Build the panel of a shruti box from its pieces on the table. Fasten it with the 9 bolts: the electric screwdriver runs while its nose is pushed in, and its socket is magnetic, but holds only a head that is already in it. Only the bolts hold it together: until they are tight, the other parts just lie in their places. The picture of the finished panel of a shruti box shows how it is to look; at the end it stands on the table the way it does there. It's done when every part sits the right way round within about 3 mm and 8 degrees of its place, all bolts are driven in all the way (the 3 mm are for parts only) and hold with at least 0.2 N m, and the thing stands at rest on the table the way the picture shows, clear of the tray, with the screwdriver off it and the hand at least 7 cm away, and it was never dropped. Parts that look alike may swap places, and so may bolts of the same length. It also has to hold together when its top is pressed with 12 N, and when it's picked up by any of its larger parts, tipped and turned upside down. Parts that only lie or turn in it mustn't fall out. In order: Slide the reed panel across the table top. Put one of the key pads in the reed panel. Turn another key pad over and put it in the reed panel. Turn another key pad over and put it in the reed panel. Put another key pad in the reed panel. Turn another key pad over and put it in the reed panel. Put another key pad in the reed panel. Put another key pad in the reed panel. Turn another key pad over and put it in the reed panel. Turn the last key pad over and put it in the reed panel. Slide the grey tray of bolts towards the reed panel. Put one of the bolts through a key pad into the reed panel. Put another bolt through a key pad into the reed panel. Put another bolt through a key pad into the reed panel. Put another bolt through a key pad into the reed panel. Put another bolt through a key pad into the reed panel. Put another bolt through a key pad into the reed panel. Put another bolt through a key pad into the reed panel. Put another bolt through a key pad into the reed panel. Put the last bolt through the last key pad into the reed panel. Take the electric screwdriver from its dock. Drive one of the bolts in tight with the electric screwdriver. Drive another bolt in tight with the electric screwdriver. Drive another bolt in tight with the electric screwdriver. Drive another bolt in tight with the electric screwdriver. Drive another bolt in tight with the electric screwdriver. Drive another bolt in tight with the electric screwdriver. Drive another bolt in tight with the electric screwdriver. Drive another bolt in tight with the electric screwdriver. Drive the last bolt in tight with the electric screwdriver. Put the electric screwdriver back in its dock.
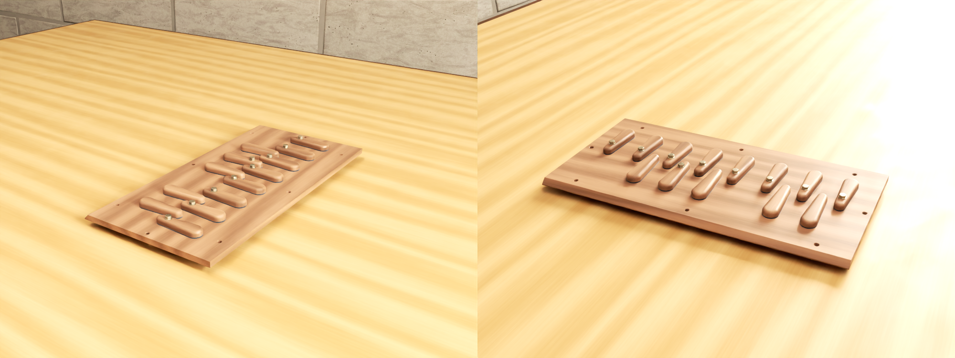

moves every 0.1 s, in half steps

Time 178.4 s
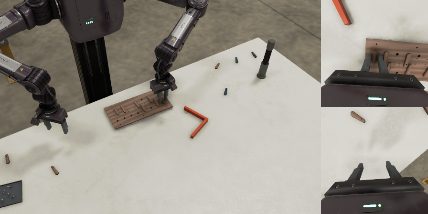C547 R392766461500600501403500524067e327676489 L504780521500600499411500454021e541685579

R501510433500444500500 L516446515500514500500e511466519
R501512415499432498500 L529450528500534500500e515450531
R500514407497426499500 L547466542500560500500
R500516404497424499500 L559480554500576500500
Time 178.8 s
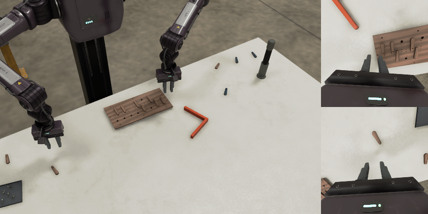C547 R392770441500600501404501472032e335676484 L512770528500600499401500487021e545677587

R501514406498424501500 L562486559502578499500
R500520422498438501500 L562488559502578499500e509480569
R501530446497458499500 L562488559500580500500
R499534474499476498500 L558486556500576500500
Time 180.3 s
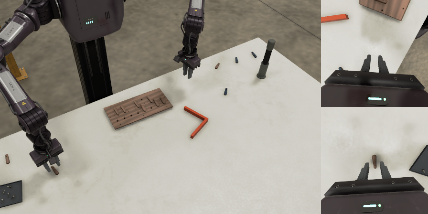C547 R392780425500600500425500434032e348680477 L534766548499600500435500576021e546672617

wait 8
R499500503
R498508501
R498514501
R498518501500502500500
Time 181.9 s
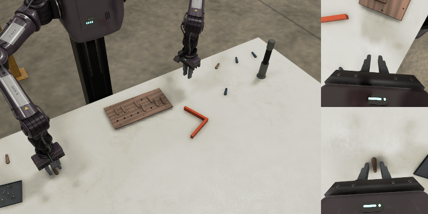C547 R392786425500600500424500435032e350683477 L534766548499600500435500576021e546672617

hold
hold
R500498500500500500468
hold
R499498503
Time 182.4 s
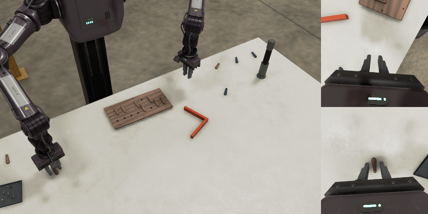C547 R392786425500600501424500435032e350683477 L534766548499600500435500576021e546672617

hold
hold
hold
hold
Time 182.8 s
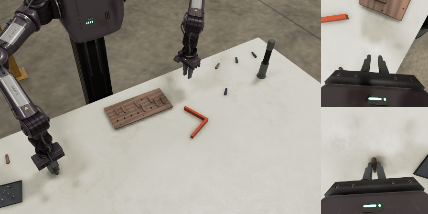C547 R392786425500600500424500435013e350683477 L534766548499600500435500576021e546672617

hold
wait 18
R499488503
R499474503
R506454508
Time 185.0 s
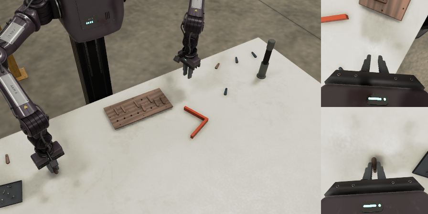C547 R392783425500600500424500435013e349682477 L534766548499600500435500576021e546672617

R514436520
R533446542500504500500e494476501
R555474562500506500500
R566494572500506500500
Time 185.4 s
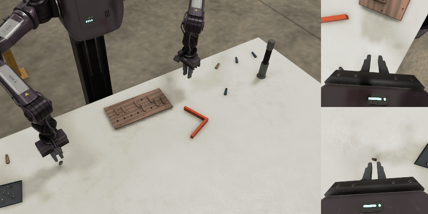C547 R399773434500600500423500437014e346677478 L534766548499600500435500576021e546671617

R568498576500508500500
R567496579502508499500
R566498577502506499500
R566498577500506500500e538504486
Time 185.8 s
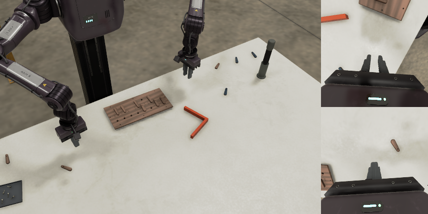C547 R415773450500600500419500441000e350679477 L534766548499600500435500576021e546671617

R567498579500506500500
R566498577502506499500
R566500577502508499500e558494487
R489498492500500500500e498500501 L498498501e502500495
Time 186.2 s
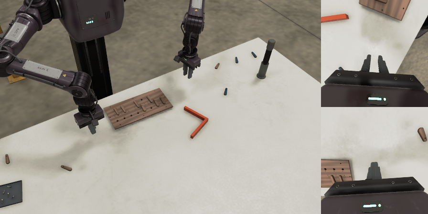C547 R430773467500600501416500446000e361679474 L534766548499600500435500576021e546672617

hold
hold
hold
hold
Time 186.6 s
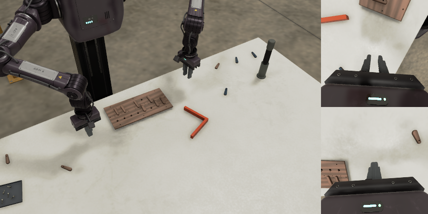C547 R425773462500600500417500444000e356680475 L534766548499600499435500576021e546672617

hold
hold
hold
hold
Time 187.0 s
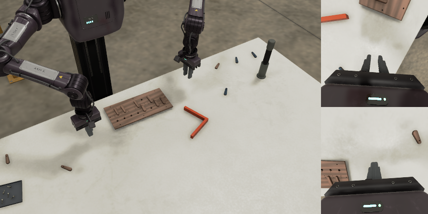C547 R425772462500600500417500444000e356680475 L534766548499600500435500576021e546672617

hold
hold
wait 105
R498500501500498500532
R494500492500494500500
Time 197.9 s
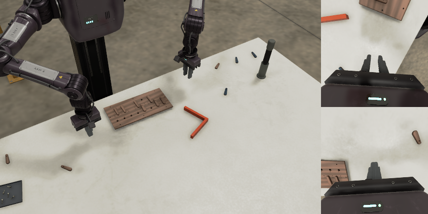C547 R425773462500600500418500443000e356680475 L534766548499600500435500576021e546672617

R485498478500490500500
R471498458499478498500
R459498438499466498500
R450498424500462500500
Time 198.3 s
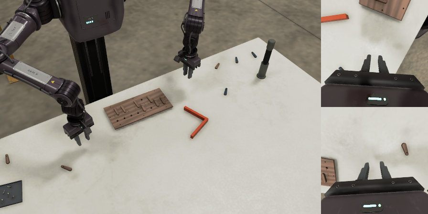C547 R418772451500600500431501428032e353679475 L534766548499600500435500576021e546672617

R447498419498458501500
R447500417498456501500
R447500421500458500500
R456510437500466500500
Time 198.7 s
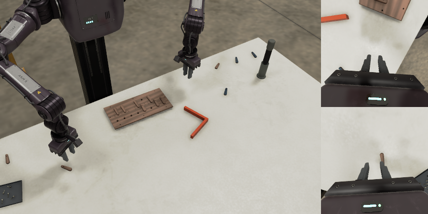C547 R407773432500600501456501410032e352677476 L534766548499600500435500576021e546672617

R470526457498476501500
R485534478498486501500
R497530493
R498518501
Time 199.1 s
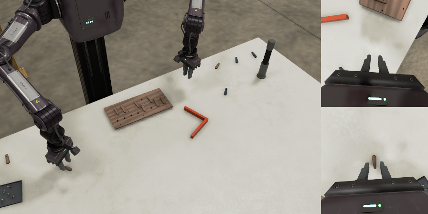C547 R404780428500600500465500406032e355679475 L534766548499600500435500576021e546672617

hold
hold
hold
hold
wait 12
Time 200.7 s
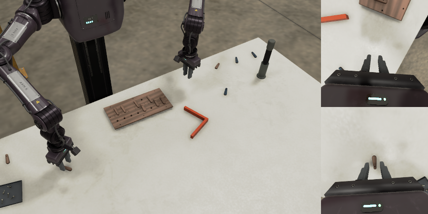C547 R404780428500600500464500407032e355680475 L534766548499600500435500576021e546672617

R498504501
R496512502
R497516504500502500500
R499518503
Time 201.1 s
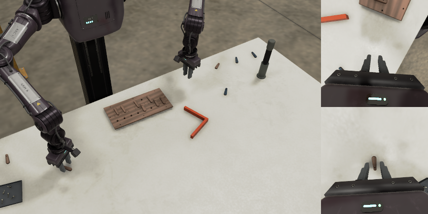C547 R404783428500600500463500407032e356681475 L534766548499600500435500576021e546672617

R499516503
R499514503
R498508501
hold
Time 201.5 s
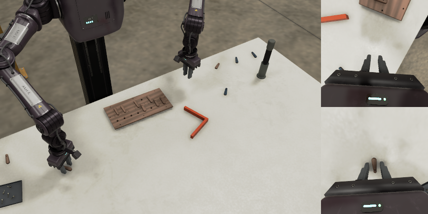C547 R404786428500600500464500407032e357682475 L534766548499600500435500576021e546672617

hold
R499498503500500500468
hold
hold
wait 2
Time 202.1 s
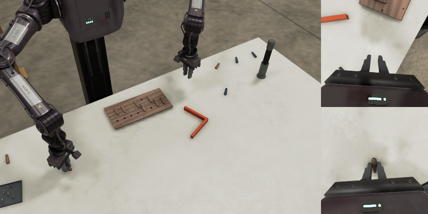C547 R404786428500600500464500407013e357682475 L534766548499600500435500576021e546672617

hold
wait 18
R499496503
R499482503
R500464504
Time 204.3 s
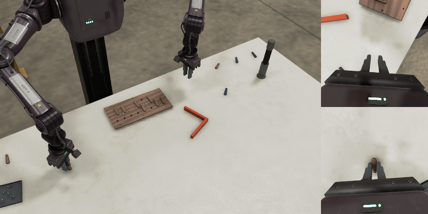C547 R404783428500600500463500407013e356682475 L534766548499600500435500576021e546672617

R510444517500506500500e491472500
R525436537500512500500
R541458562500518500500
R554486580500524500500
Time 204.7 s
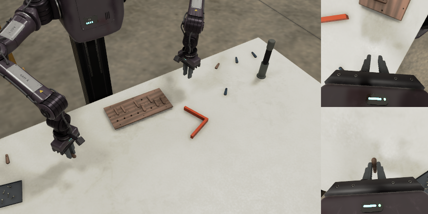C547 R411773438500600500453500412013e353677476 L534766548499600500435500576021e546673617

R558498588502526499500
R560500587502528499500
R560500589500528500500
R560498589500526500500
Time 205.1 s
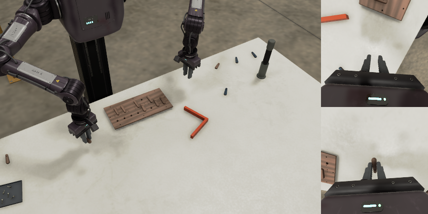C547 R423773455500600500438500422013e356679475 L534766548499600500435500576021e546673617

R560498589500526500500e548498490
R558498588500528500500e559490489
R559498585500528500500e565488491
R560500587502528499500e570492493
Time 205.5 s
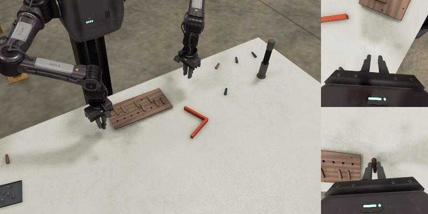C547 R436773474499600499423499436013e368678473 L534766548499600500435500576021e546672617

R559498585502528499500e576490497
R552500579500524500500e574494502
R540514560500518500500 Le502496495
R524530540502512499500e540520505 L496500502
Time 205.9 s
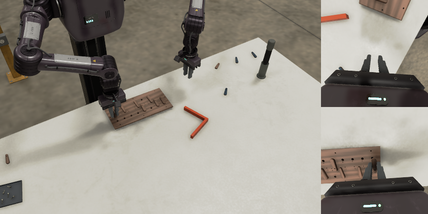C547 R449776492499600500412499452013e383678473 L534766549499600500435500576021e546672617

R509534518
R502526504499502498500
R496516502
hold
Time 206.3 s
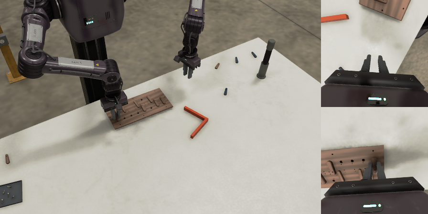C547 R450781493500600500411500453013e386681473 L534766548499600500435500576021e546673617

hold
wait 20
R497500499
R496502500
R496504500
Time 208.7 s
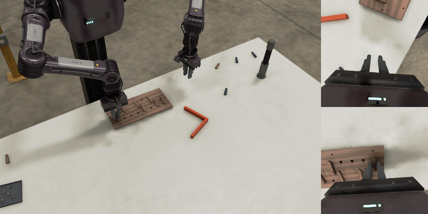C547 R449781493500600500412500453013e385681473 L534766548499600500435500576021e546673617

R496504500
hold
R497502499
R497502499
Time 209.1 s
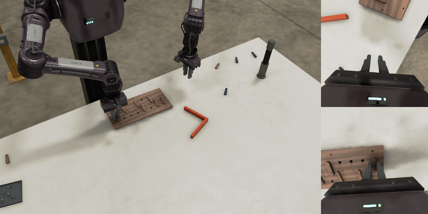C547 R449782493500600500412500453013e385682473 L534766548499600500435500576021e546673617

R498504501
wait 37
R498500501500500500515
R498500501500500500508
hold
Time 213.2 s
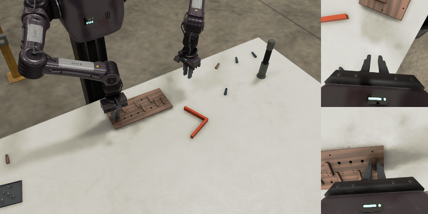C547 R449782493499600500412499453013e386682473 L534766548499600500435500576021e546673617

hold
hold
hold
R498494501 L502498499500496500540
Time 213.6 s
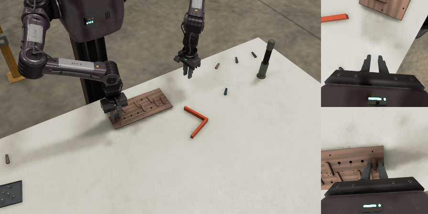C547 R449782493500600500412500453021e386682473 L534766548499600500435500576021e546673617

R496482502 L511500499500486500540
R490464498500504500500 L523502498500468500540
R475446490500510500500 L541504493500446500540
R454444478500518500500e452452492 L554506492499428498540
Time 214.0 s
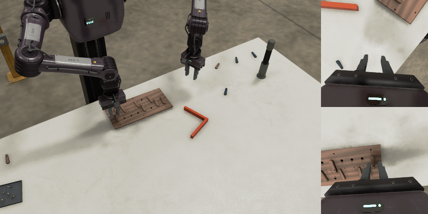C547 R447775492500600500410499456021e382678473 L540767548499600500418499557045e546673617

R430464465500528500500e429454496 L560506491499420498527e503498483
R412482460500534500500 L562506490500416500500
R406490457500538500500 L565506488500414500500
R406492457500538500500 L566508490500416500500
